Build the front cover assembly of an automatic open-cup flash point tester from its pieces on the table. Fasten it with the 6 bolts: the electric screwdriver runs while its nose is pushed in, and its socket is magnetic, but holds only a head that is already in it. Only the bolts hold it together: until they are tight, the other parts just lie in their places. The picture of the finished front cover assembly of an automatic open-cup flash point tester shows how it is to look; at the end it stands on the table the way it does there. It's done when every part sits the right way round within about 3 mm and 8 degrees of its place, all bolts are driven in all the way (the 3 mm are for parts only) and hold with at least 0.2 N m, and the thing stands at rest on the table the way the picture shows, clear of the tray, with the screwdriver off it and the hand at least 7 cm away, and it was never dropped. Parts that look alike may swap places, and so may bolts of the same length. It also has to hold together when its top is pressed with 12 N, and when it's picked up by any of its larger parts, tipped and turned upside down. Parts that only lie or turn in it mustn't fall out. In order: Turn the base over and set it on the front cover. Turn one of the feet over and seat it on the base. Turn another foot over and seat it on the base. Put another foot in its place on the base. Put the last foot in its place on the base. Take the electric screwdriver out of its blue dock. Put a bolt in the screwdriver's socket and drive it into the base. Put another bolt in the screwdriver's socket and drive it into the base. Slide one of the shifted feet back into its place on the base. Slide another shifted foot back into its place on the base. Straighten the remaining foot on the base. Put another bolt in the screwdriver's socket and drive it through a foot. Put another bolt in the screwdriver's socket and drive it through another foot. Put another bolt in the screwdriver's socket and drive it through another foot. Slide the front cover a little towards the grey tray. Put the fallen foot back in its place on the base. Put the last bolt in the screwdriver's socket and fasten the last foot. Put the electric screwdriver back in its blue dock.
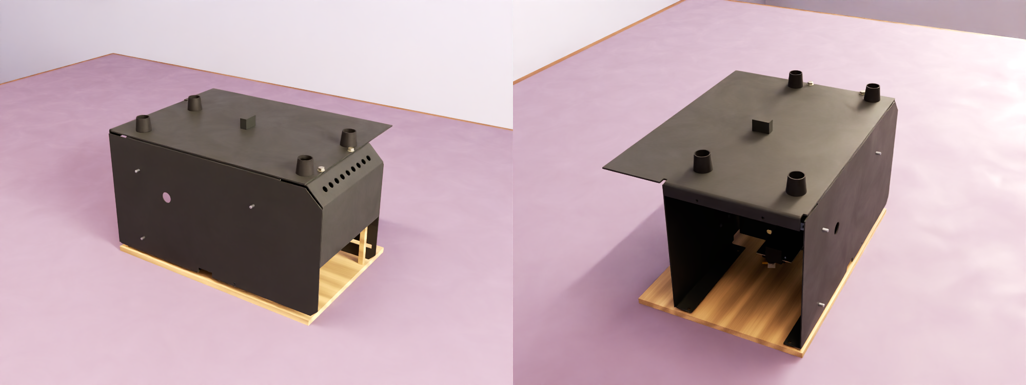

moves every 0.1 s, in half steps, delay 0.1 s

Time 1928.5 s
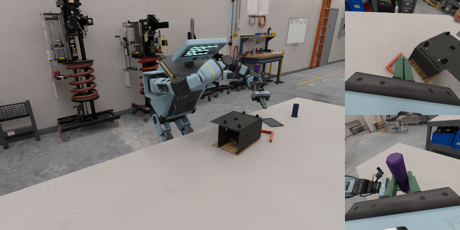C520 R627558565592538497497500400027e509564538 L644611574496549413400499504002e653581698

L477486491489532502500e500518493
L475482490488534504500
L472482488485538504500e500542478
L471480489485540504500e498554472
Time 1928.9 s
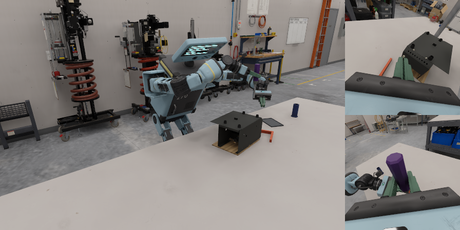C520 R627558565592538497497500400027e509563538 L639607571473540412404498528002e653583697

L465480491484546509500
L461474490480552511500
L456476489481554514500
L456478486484552513500
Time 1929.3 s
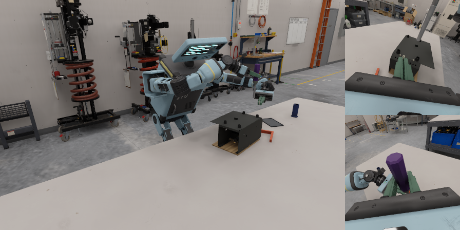C520 R627558565592538497497500400027e509563538 L632602569443526422419499559002e652594688

L460486484488540511500
L465492483493526507500
L475496487497512505500
L484498491499504502500
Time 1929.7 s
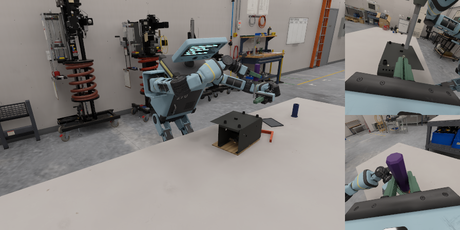C520 R627558564592538497497500400027e509563538 L624599566421515440440500580002e651601673

L493500495
hold
hold
L500500500
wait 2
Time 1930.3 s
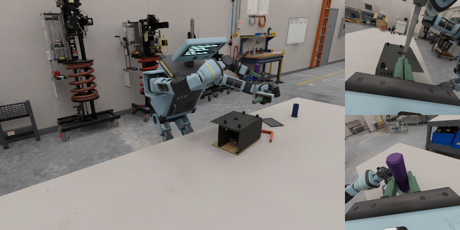C520 R627558565592538497497500400027e509563538 L621599565419513443442500582002e650602671

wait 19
R500502500
R500506500
R500508500
R500506500501500498500
R500506500
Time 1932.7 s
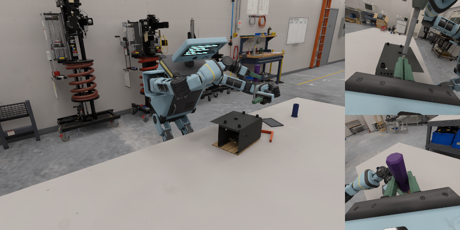C520 R627560565592538497497500400027e509564538 L621599565419513443442500582002e650602671

R500506500
R500506500
R500504500
R500504500
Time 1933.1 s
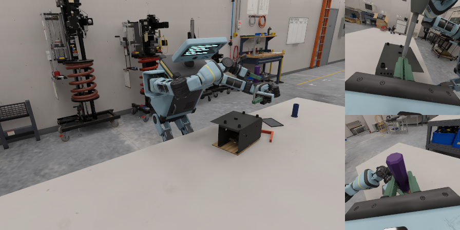C520 R627561564593537497497500400027e509566537 L621599565419513443442500582002e650602671

R500504500
R500498500
hold
hold
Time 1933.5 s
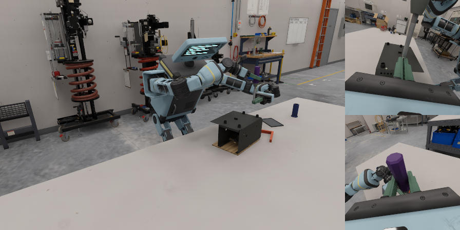C520 R627561564593537497497500400027e509566537 L621599565419513443442500582002e650602671

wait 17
R497502501
hold
R499504497
hold
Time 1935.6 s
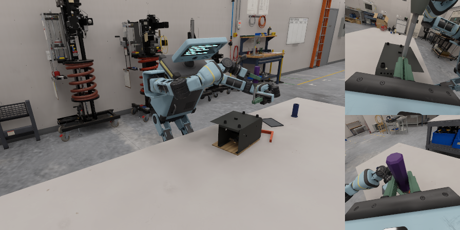C520 R627562565593537497497500400027e509566537 L621599565419513443442500582002e650602671

R504502498
hold
R502502501
R501502503
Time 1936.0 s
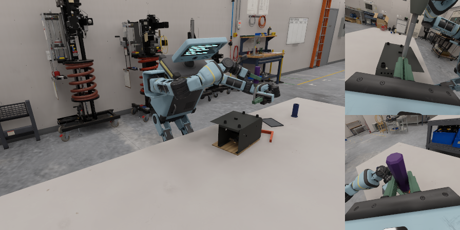C520 R627562564593538497497501400027e509566537 L622599565419513443442500582002e650602671

hold
R499500502
R498500503
R497500501
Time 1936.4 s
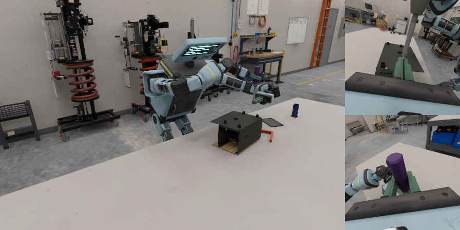C520 R627562565593537497497500400027e509566537 L621599565419513443442500582002e650602671

R497502498
R498502496
R501502496
R504500498
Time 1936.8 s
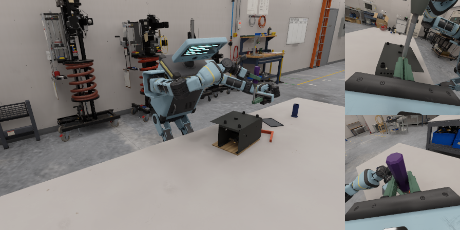C520 R627562564593537497497501400027e508567537 L621599564419514443442500582002e650602671

R504500501499500502500
hold
R501502503
hold
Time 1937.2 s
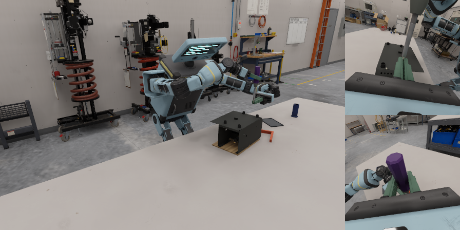C520 R627562564593538497497501400027e509566537 L622599565419513443442500582002e650602671

R499500502
hold
R498500499
hold
hold
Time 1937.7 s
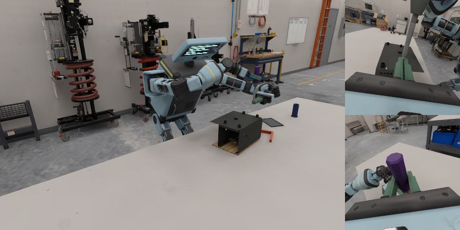C520 R627562565593537497497500400027e509566537 L621599565419513443442500582002e650602671

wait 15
R502504501
R502508501
R502510501
R502512501
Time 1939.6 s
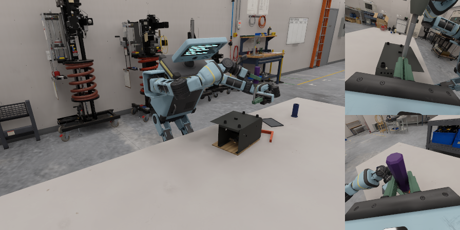C520 R627562565593538497497500400027e509566537 L622599565419514443442500582002e650602671

R502512501
R502512501
R502512501
hold
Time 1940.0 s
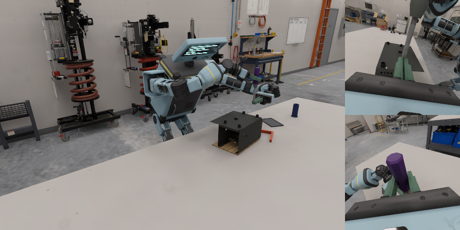C520 R627563565593537497497500400027e509567537 L622599565419514443442500582002e650602671

hold
hold
hold
hold
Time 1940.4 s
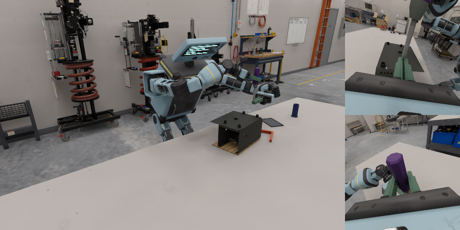C520 R627564565593537497497500400027e509568537 L622599565419514443442500582002e650602671

R500502500
R500496500
R500496500
R500498500
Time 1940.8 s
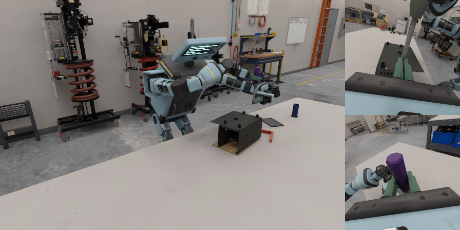C520 R627563565593537497497500400027e509567537 L621599565419514443442500582002e650602671

hold
hold
hold
R500500500
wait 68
L500500500500500500514
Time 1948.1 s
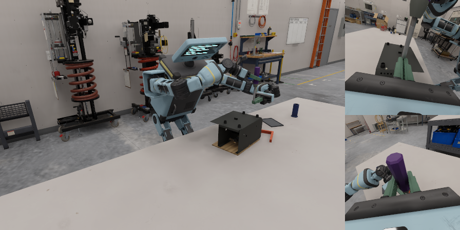C520 R627563565593538497497500400027e509567537 L621599565419513443442500582002e650602671

L500500500500500500512
L500500500
hold
hold
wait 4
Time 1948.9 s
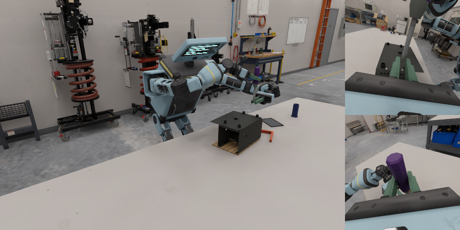C520 R627563565593538497497500400027e509567537 L622599565419513443442500582014e650602671

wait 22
R496498495
R491498489
R490502476
R495506462
R501514452
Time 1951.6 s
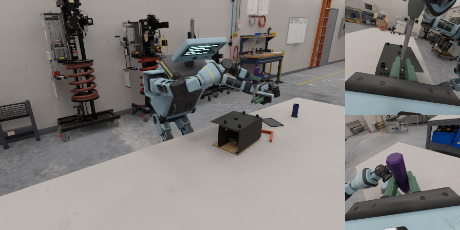C520 R626563562593538497497500400027e507567536 L621599565419513443442500582014e650602671

R508522450
R513528453
R513530460e497512498
R509532472
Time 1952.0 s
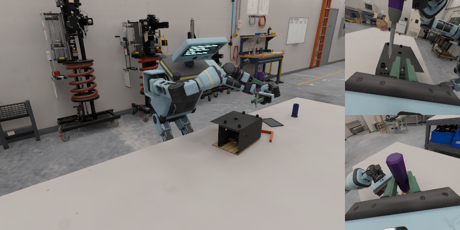C520 R627568551593538497497500400027e505571535 L621599565419513443442500582014e650602671

R504530483
R500522493
R498514499
hold
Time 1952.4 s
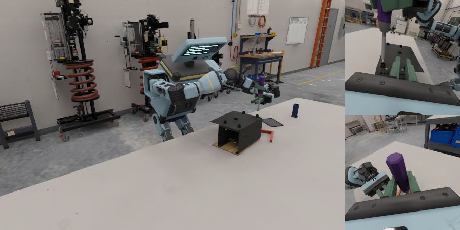C520 R628574547593538497497500400027e505574535 L622599565419513443442500582014e650602671

hold
hold
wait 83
R500500500
R498506499
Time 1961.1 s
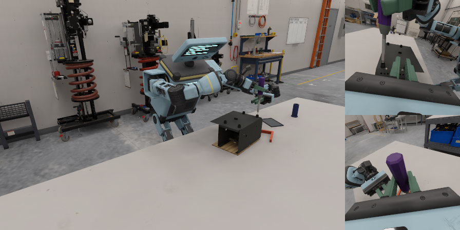C520 R628575547593538497497500400027e504574534 L622599565419513443442500582014e650602671

R498510499
R498510499
R498510499
R497510501
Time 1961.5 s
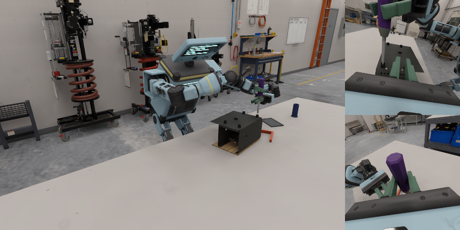C520 R628577547593538497497500400027e504576534 L621599565419513443442500582014e650602671

R499510502
R499508502
hold
R500504500
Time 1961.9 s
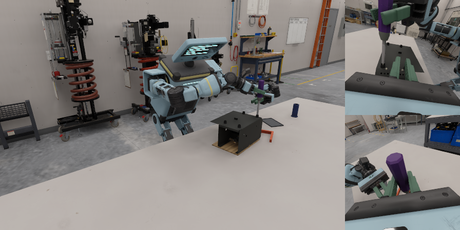C520 R628579547593538497497500400027e504577534 L621599565419513443442500582014e650602671

R500504500
R500504500
R500502500
R500504500
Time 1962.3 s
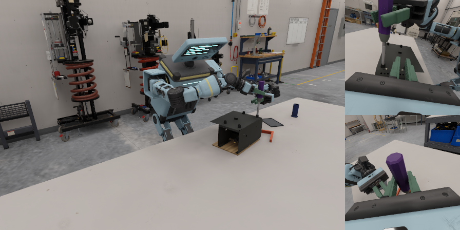C520 R628580547593538497497500400027e504578534 L622599565419513443442500582014e650602671

R499504502
R499504502
R500500500
hold
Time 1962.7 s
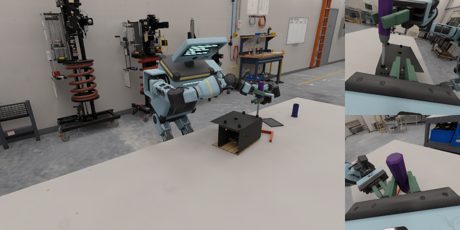C520 R628580547593537497497500400027e503578534 L621599565419513443442500582014e650602671

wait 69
R498500499
R501500498
R503500499
R501502503
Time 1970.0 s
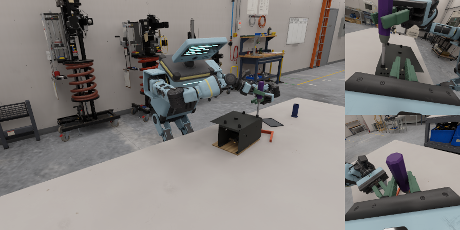C520 R628580547593538497497501400027e503578534 L621599565419513443442500582014e650602671

R498500503
R497500501
R499502497
R502502497
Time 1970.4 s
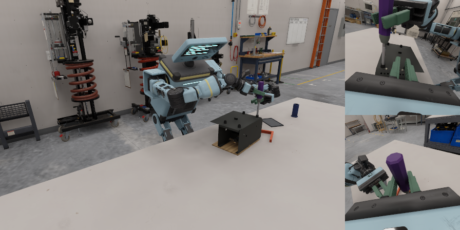C520 R628580547593537497497500400027e503579534 L621599565419513443442500582014e650602671

R503502499
R503500502
R501500503
R496500502
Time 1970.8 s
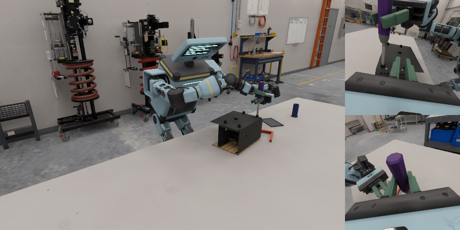C520 R628580547592538497497500400027e504578534 L621599565419513443442500582014e650602671

R496500499
R498500499
R503500499
hold
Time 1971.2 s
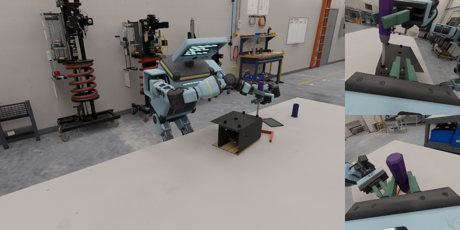C520 R628580547593537497497500400027e503579534 L621599565419513443442500582014e650602671

hold
hold
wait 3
Re523584523
hold
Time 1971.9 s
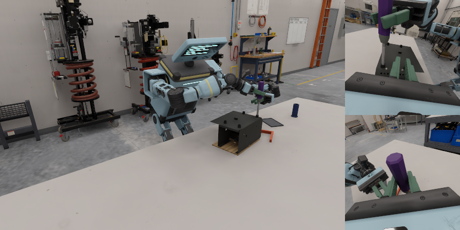C520 R628580547593538497497500400027e504578534 L621599565419513443442500582014e650602671

hold
hold
R500502500
R500506500
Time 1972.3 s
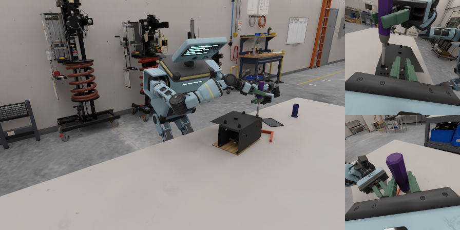C520 R628580547593538497497500400027e507589537 L621599565419513443442500582014e650602671

R500508500
hold
R501508498
hold
R501508498
R501510498
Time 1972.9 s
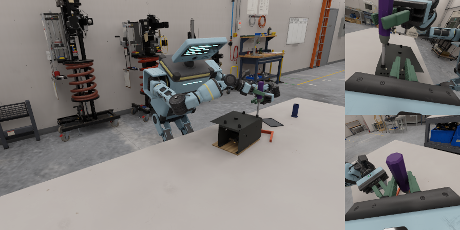C520 R628581547593537497497500400027e506589537 L621599565419513443442500582014e650602671

hold
hold
hold
hold
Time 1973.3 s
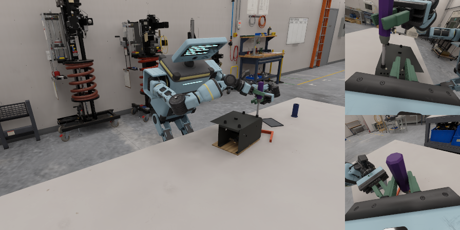C520 R628581547593537498497501400027e506590537 L621599565419513443442500582014e650602671

R501510498
hold
hold
hold
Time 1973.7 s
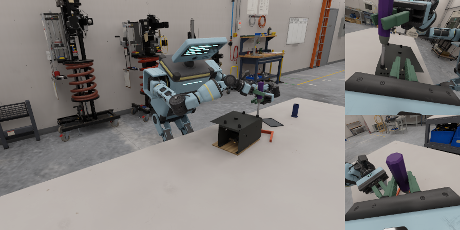C520 R628581547593536497497500400027e506590537 L621599565419513443442500582014e650602671

hold
hold
hold
R501510498
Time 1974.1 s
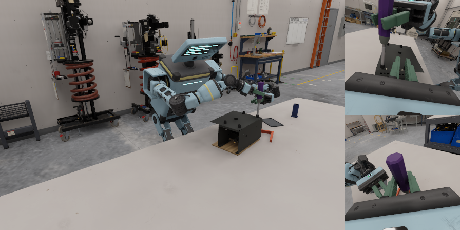C520 R628581547593536497497500400027e506590537 L621599565419513443442500582014e650602671

hold
hold
hold
hold
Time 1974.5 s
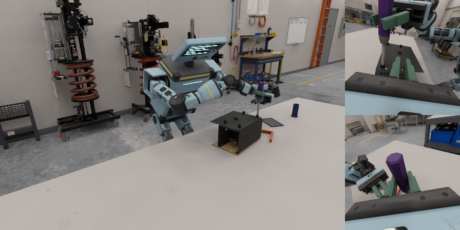C520 R628581547593536497497500400027e506590537 L621599565419513443442500582014e650602671

hold
hold
hold
hold
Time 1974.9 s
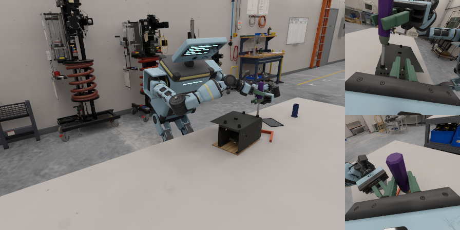C520 R628581547593536497497500400027e506590537 L621599565419513443442500582014e650602671

hold
hold
hold
hold
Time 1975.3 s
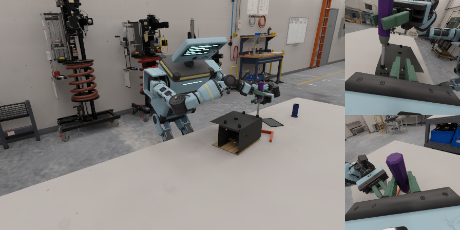C520 R628581547593536497497500400027e506590537 L621599565419513443442500582014e650602671

hold
hold
R499512497
hold
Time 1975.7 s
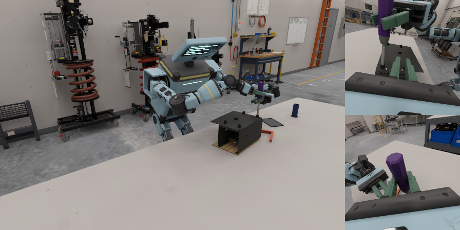C520 R628581547593537497497500400027e506590537 L621599565419513443442500582014e650602671

R501510498
hold
hold
hold
